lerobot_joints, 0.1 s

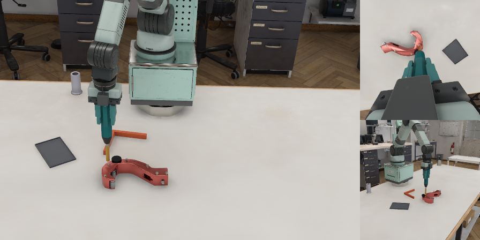R joints 18 34 1 104 -1 42 -13, 456 -179 226, 0 0 -100, -9 -100 0, 32. Camera 1730 -39 1091, -83 6 -56, 4 100 5
{"j1.pos": 18.5, "j2.pos": 33.6, "j3.pos": 0.5, "j4.pos": 104.1, "j5.pos": -0.7, "j6.pos": 42.1, "j7.pos": -12.9, "grip.pos": 34}

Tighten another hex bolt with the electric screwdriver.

{"j1.pos": 16.6, "j2.pos": 30.5, "j3.pos": 0.5, "j4.pos": 107.7, "j5.pos": -0.7, "j6.pos": 41.6, "j7.pos": -11.1, "grip.pos": 0}
